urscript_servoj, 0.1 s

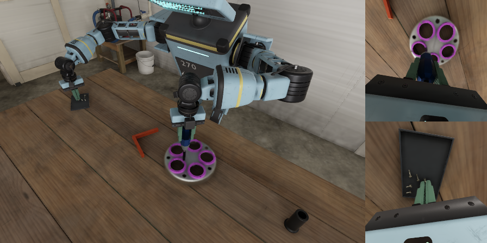R joints 111 71 -101 76 -88 71 -71, 491 -567 15, 0 0 -100, 97 -25 0, 2. L joints 134 41 -101 100 -80 86 -77, 522 202 186, 1 0 -100, -71 70 -1, 33. Torso joints 377. Base. Camera 962 460 713, -63 -39 -67, -56 83 4
servoj([1.9300, 1.2452, -1.7611, 1.3204, -1.5350, 1.2399, -1.2448]) # right
rq_move(251) # right
servoj([2.3301, 0.7124, -1.7712, 1.7518, -1.3958, 1.4955, -1.3358]) # left
rq_move(178) # left
set_torso([0.377])
set_base([0.000, 0.000, 0.0000])

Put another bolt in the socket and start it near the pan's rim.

servoj([1.9439, 1.2437, -1.7818, 1.3202, -1.5300, 1.2344, -1.2438]) # right
rq_move(255) # right
servoj([2.3252, 0.7110, -1.7739, 1.7499, -1.3978, 1.4930, -1.3365]) # left
rq_move(255) # left
